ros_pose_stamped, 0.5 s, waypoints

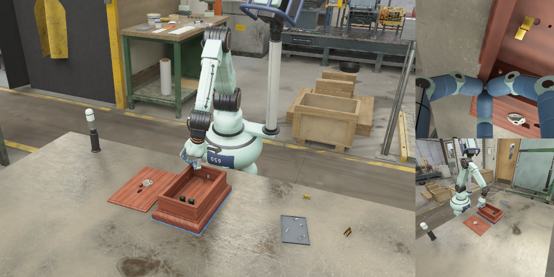R 335 -6 100, -25 -23 -94, 93 -32 -17, 7, tips 0 -11 133, 10 6 132, -10 6 133. Base. Camera 1561 565 907, -82 -34 -45, -39 92 2
pose: {position: {x: 0.3348, y: -0.0060, z: 0.1002}, orientation: {x: 0.794, y: 0.584, z: -0.169, w: 0.018}}
gripper: {position: 0.0070}
thumb: {thumb_x: 0.0000, thumb_y: -0.0113, thumb_z: 0.1330}
index: {index_x: 0.0095, index_y: 0.0059, index_z: 0.1323}
middle: {middle_x: -0.0104, middle_y: 0.0061, middle_z: 0.1331}
base: {forward: 0.0000, left: 0.0000, turn_left: 0.000}

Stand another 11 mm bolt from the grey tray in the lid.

pose: {position: {x: 0.3359, y: -0.0050, z: 0.0992}, orientation: {x: 0.793, y: 0.585, z: -0.168, w: 0.018}}
gripper: {position: 0.0066}
thumb: {thumb_x: 0.0000, thumb_y: -0.0109, thumb_z: 0.1329}
index: {index_x: 0.0095, index_y: 0.0058, index_z: 0.1323}
middle: {middle_x: -0.0101, middle_y: 0.0061, middle_z: 0.1330}
base: {forward: 0.0000, left: -0.0001, turn_left: 0.000}
